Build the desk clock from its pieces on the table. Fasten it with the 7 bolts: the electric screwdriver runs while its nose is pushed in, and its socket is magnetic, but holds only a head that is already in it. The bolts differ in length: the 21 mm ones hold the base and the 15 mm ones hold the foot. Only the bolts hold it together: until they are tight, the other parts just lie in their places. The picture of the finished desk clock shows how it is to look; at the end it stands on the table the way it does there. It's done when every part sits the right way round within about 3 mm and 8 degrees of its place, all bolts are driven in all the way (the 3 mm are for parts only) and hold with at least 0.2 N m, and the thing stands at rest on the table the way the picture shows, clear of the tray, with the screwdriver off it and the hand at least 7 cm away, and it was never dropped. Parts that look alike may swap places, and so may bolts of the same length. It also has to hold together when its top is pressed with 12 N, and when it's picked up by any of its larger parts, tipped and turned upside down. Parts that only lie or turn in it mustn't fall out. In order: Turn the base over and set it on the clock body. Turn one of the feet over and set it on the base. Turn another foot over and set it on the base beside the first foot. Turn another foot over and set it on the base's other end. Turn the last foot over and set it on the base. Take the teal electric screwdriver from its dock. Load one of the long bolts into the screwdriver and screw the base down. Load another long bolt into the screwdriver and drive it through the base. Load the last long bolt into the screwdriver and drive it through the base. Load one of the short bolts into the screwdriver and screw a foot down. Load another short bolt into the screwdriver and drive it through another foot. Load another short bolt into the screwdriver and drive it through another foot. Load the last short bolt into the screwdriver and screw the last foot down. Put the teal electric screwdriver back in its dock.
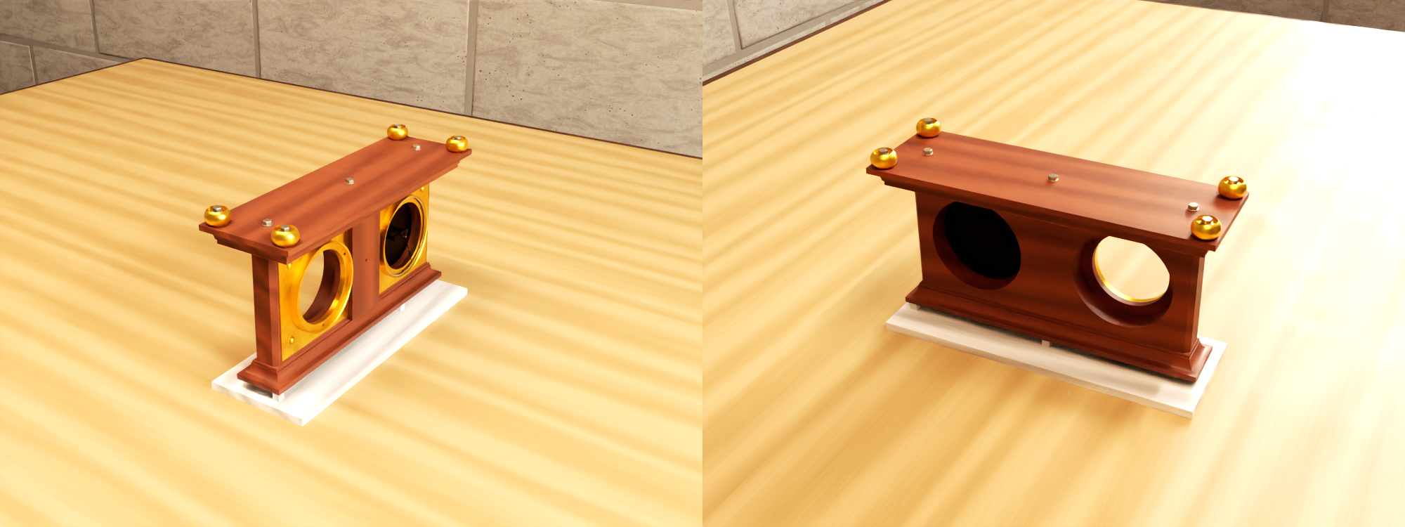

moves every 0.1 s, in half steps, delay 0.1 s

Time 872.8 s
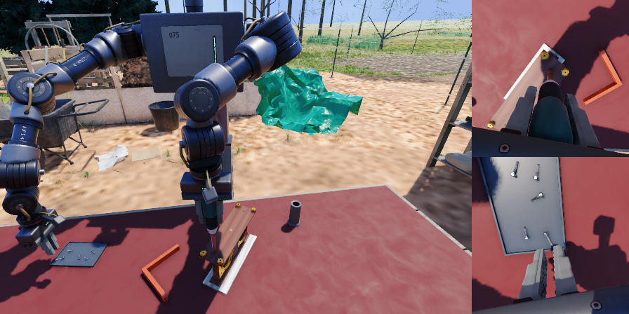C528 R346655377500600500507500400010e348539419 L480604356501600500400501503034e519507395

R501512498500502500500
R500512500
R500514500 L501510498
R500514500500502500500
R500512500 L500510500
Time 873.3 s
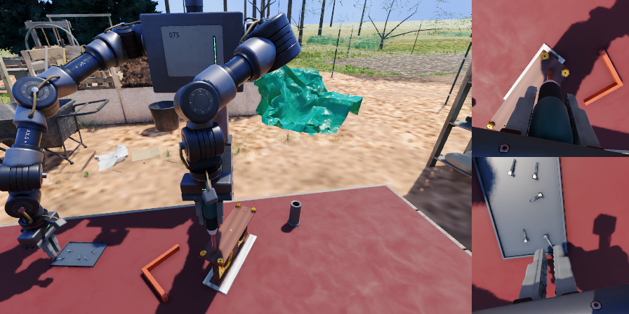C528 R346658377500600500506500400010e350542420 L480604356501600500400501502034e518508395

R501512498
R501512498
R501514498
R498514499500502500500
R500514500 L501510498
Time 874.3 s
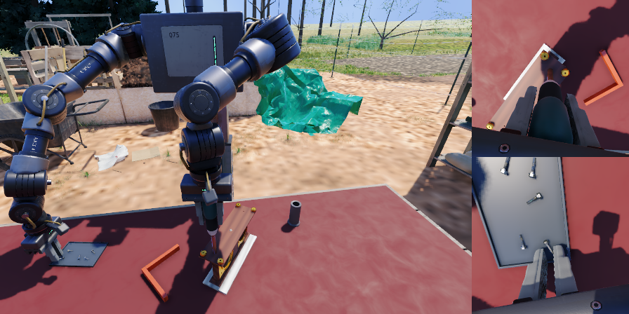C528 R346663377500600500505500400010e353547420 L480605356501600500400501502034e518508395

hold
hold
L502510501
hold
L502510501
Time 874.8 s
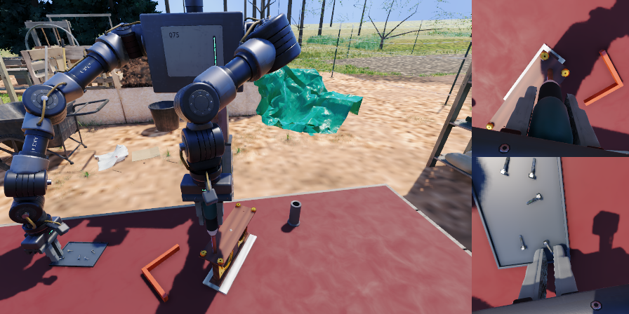C528 R346663377500600500505500400010e353547420 L480605356501600500400501503034e519508395

hold
hold
L500510500
hold
hold
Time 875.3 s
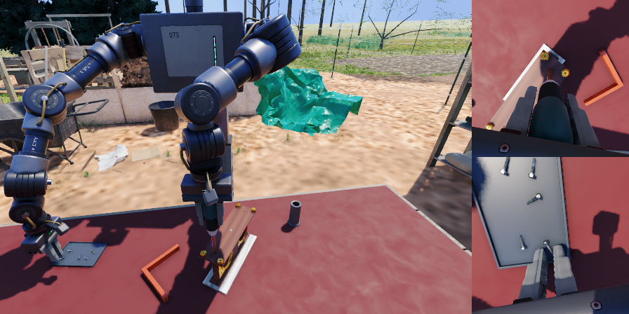C528 R346663377500600500505500400010e353547420 L480605356501600500400501502034e519508395

L502510501
hold
hold
L500510500
hold
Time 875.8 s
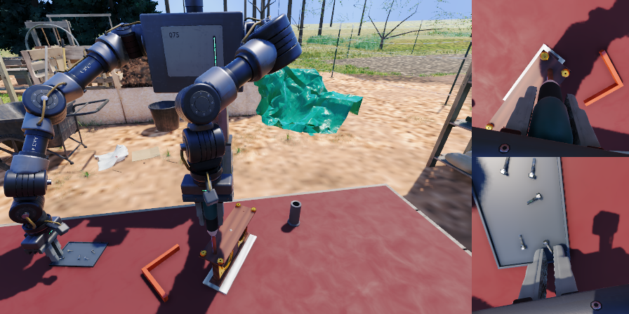C528 R346663377500600500505500400010e353547420 L481605356501600500400501502034e519508395

hold
hold
hold
L501510498
hold
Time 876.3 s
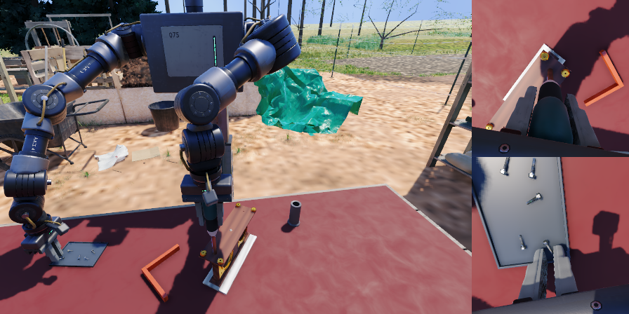C528 R346663377500600500505500400010e353547420 L480605356501600500400501503034e518509395

hold
L500510500
hold
hold
L500510500
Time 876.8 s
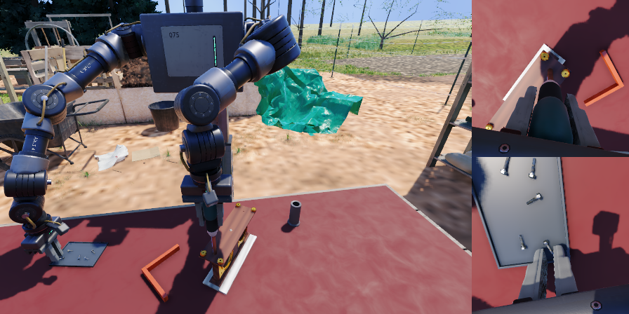C528 R346663377500600500505500400010e353547420 L480606356501600500400501502034e518509395

hold
L500510500
hold
hold
hold
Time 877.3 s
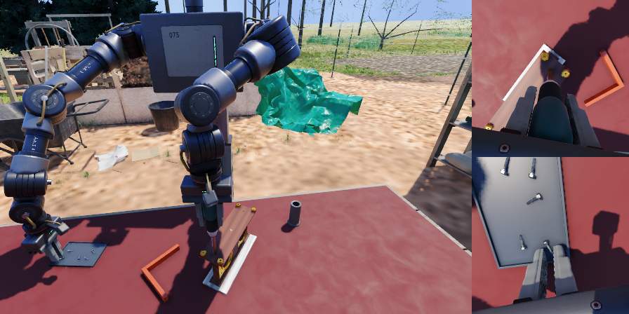C528 R346663377500600500505500400010e353547420 L480606356501600500400501502034e518509395

hold
hold
hold
hold
hold
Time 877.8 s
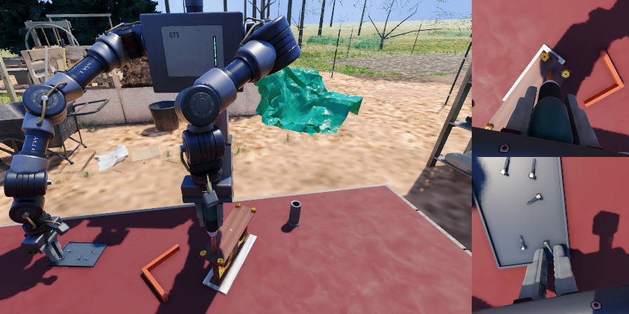C528 R346663377500600500505500400010e353547420 L480606356501600500400501502034e518509395

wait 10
L500506500
L500500500501496503500
L500496500501492503500
L500496500500492500500
L499496502500496500500
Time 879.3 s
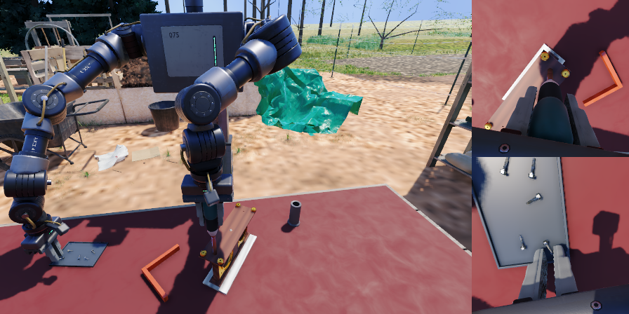C528 R346663377500600500505500400010e353547420 L481605356501600500400501499034e519509395

L499492502
L502488501
L500484500
L500484500
L499482502
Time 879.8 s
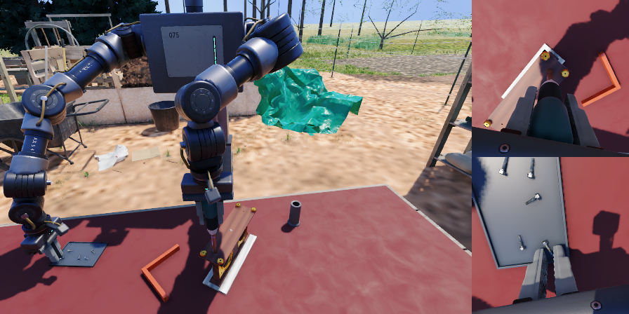C528 R346663377500600500505500400010e353547420 L481603356501600500400501498034e520507395

L498478503
L495472509
L487468518
L470462540500502500500
L453458561500504500500
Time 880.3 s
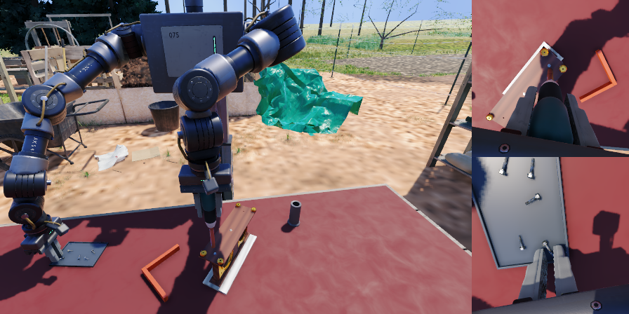C528 R346663377500600500505500400010e353547420 L479598358501600500400501498034e521502395

L441458574500506500500
L441470574503506499500
L454492556
L471510536502504501500
L488514516
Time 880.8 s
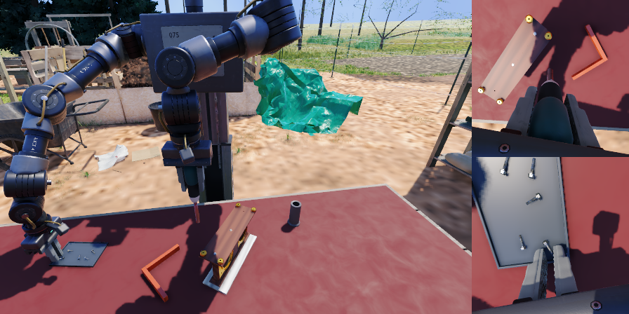C528 R346663377500600500505500400010e353547420 L466591373501600500400501502034e517499395

L499508506
hold
L502500501
hold
hold
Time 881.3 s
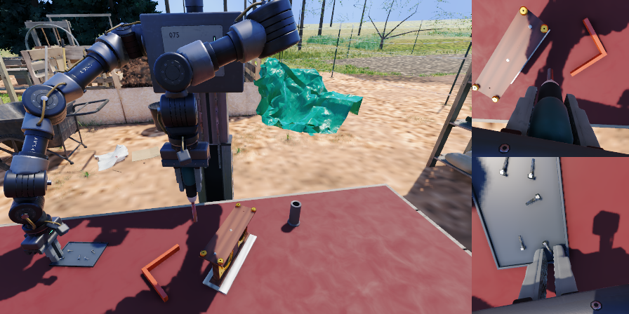C528 R346663377500600500505500400010e353547420 L466593374500600500400500503034e517500395

hold
hold
hold
R500504500
R500508500
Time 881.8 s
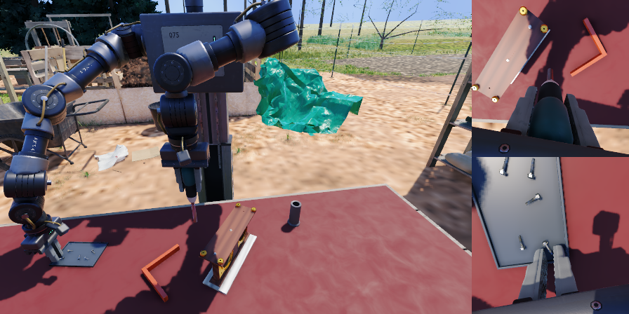C528 R346663377500600500505500400010e354548420 L466593374500600500400500503034e517500395

R499510502
R500508500
R499508502
R501508503
R501506503
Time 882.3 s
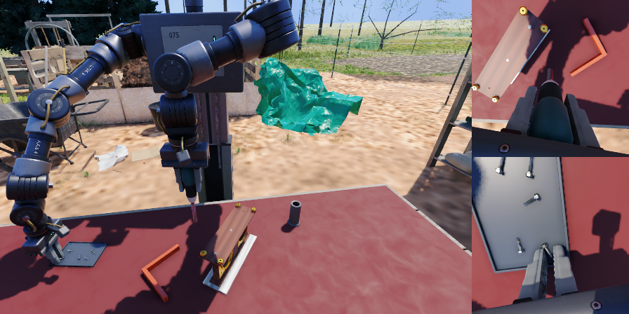C528 R346665377500600500505500400010e355550421 L466593374500600500400500503034e517500395

R500500500
hold
hold
hold
hold
hold
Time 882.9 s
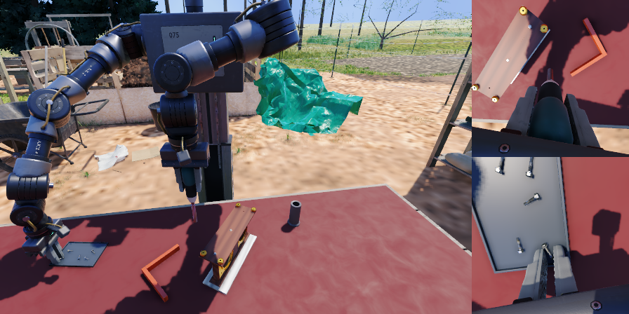C528 R346665377500600500505500400010e355550421 L466593374500600500400500503034e517500395

hold
R500500500500500500490
hold
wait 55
R501498503
R501494503
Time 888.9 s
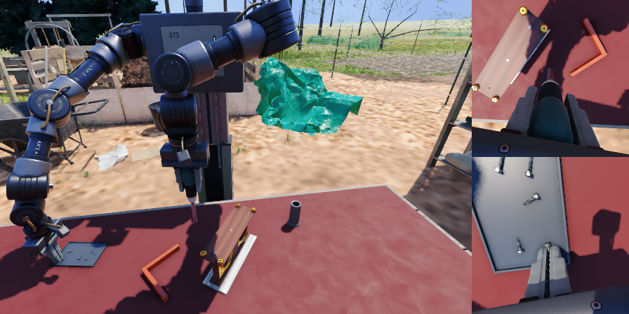C528 R346665377500600500505500400002e355550421 L466593374500600500400500503034e517500395

R500488500
R500482500
R500478500
R502476501
R508474502498502499500
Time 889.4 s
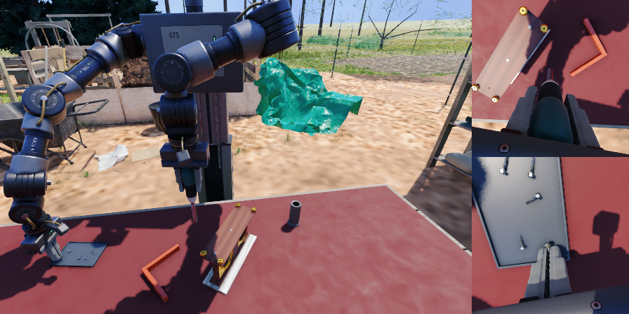C528 R346662377500600500505500400002e353547420 L466593374500600500400500503034e517500395

R521468504495506497500
R547464503488510493500
R580462504482516487500
R605466506477520481500
R618468507472524476500
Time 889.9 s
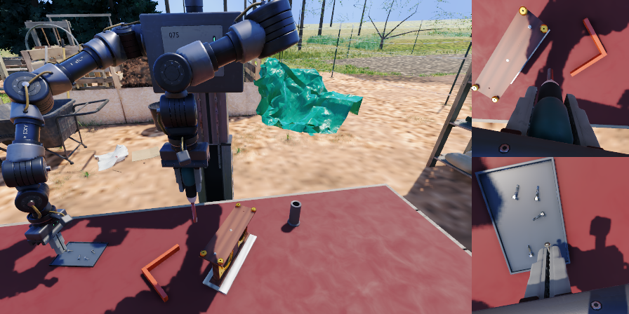C528 R357654378505599491496491400002e341537423 L465593374500600500400500503034e517500395

R620472508470528472500
R621474506468530468500
R617474504466532463500
R617476504466532460500
R618476502466530456500
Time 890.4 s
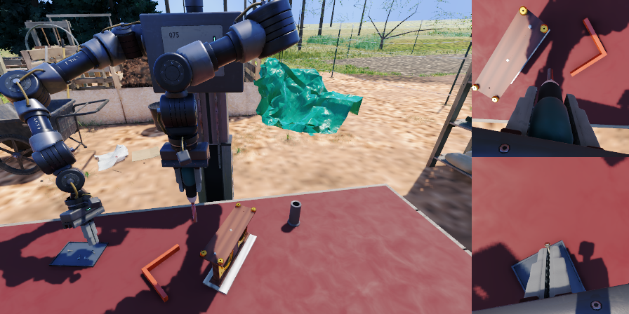C528 R386648379523590463468471410002e333542433 L466593374500600500400500503034e517500395

R620474503467530454500
R619472505468528452500e518576535
R618472507469526451500
R615472507470522449500
R616470510471520447500
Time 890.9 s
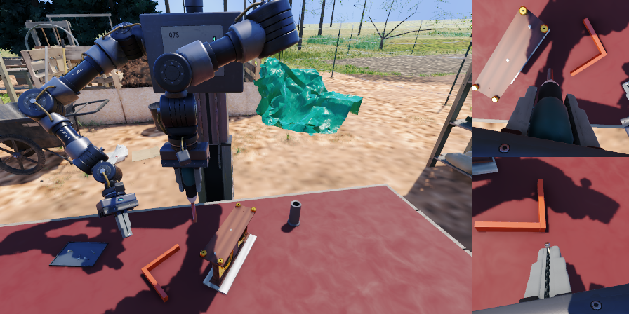C528 R412642380540567437439468428002e336556439 L466593374500600500400500503034e517500395

R616468510473518448500
R618468511474516451500e588590528
R619468510475512452500
R620472508478508456500
R616474499482506461500
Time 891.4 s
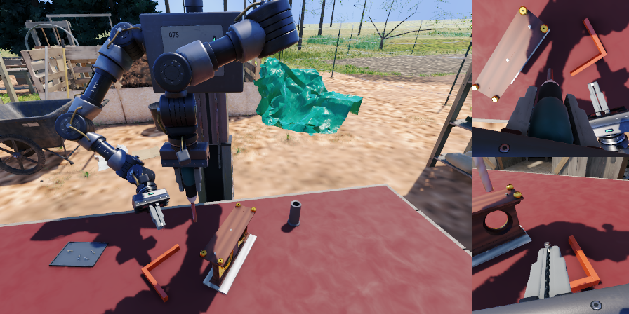C528 R443633382551529419418487444002e358581448 L466593374500600500400500503034e517500395

R608478484485504467500
R590484468489504477500
R560494459494502487500
R536498461
R516500474
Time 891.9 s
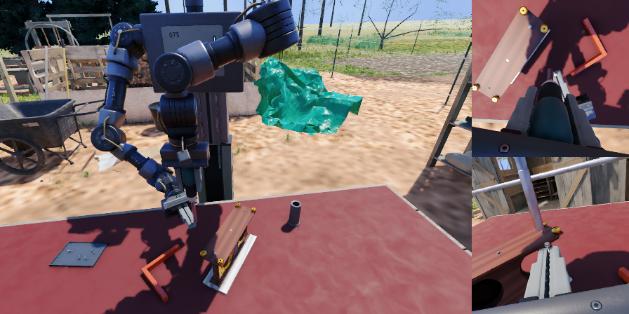C528 R464630376553510416415500447002e379588448 L466593374500600500400500503034e517500395

R509498489
hold
hold
hold
hold
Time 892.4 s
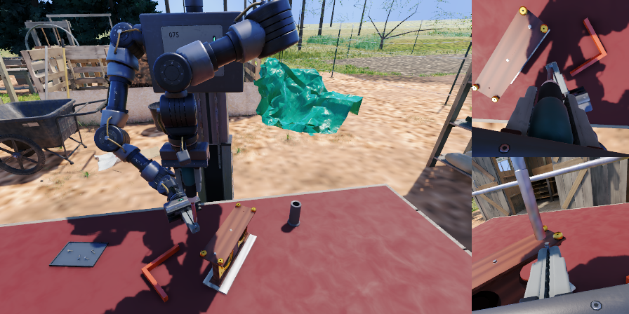C528 R466629373553510416415500447002e380588447 L466593374500600500400500503034e517500395

hold
hold
R499500502
hold
hold
R500500500
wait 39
L499502497
L499504494
